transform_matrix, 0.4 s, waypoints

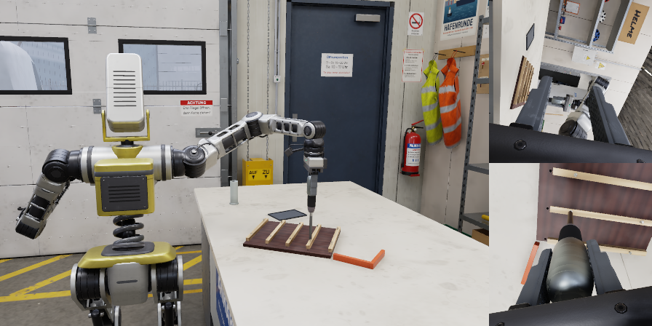R -82 -620 970, 0 0 -100, 98 -18 0, 35. L 399 73 971, 0 -100 0, 0 0 100, 40. Base. Camera -1332 -133 1301, 97 -19 -17, -19 -98 0
right matrix: 0.175 0.984 0.002 -0.082 0.984 -0.175 0.000 -0.620 0.000 0.002 -1.000 0.970; gripper: 0.035
left matrix: 1.000 0.001 -0.003 0.399 -0.003 0.000 -1.000 0.073 -0.001 1.000 0.000 0.971; gripper: 0.040
base: 0.000 0.000 0.000

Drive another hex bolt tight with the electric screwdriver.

right matrix: 0.165 0.986 0.001 -0.083 0.986 -0.165 -0.002 -0.621 -0.001 0.001 -1.000 0.973; gripper: 0.025
left matrix: 1.000 0.002 -0.003 0.399 -0.003 0.000 -1.000 0.073 -0.002 1.000 0.000 0.971
base: 0.001 0.000 0.000
